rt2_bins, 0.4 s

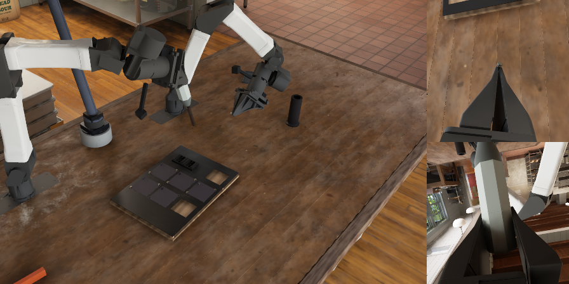R 295 92 298, -7 95 -32, -100 -8 -2, 34. L 309 330 90, 13 -73 -67, -94 11 -31, 2. Camera 1034 -653 883, -51 62 -60, 75 66 4

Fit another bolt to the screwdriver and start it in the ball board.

0 125 140 118 132 120 137 174 122 66 125 91 161 133 255
